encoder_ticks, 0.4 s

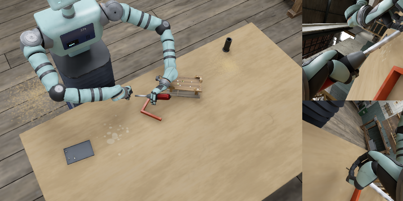R joints 83 19 -85 76 125 -54 -63, 425 125 45, 18 16 -97, -67 75 -1, 0, tips 15 34 90, 16 45 91, 5 38 53. L joints 41 61 -48 85 -24 39 52, 564 201 105, 46 -54 -70, -19 71 -67, 0, tips 12 -34 102, 17 -39 103, 4 -34 101. Torso joints 222. Base. Camera 1260 -231 1492, -44 27 -86, 51 86 0
2991,2263,1086,2914,3469,1428,1331,0,15,34,90,16,45,91,5,38,53,2515,2745,1503,3012,1776,2488,2636,0,12,-34,102,17,-39,103,4,-34,101,222,0,0,2048

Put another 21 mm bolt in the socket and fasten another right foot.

3001,2240,1104,2867,3493,1401,1319,0,15,38,87,17,40,88,5,38,53,2491,2742,1523,3039,1784,2450,2621,0,18,-57,91,15,-19,90,4,-32,99,222,0,0,2048
